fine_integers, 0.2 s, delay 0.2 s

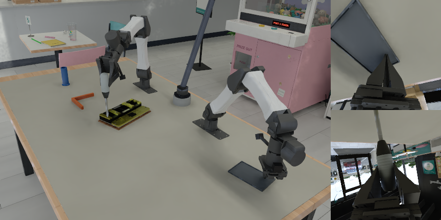R 452 0 208, 68 52 -51, -61 79 0, 37. L 139 680 16, 0 -1 -100, -81 59 -1, 2. Camera 965 1171 723, -52 -72 -45, -82 58 3
45190,-40,20815,-6843,20208,3935,3698,13915,68019,1601,14208,-27996,142,166

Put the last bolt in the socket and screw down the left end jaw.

45158,-113,20482,-6740,20165,3940,2698,13901,67991,2375,14223,-28028,65,0
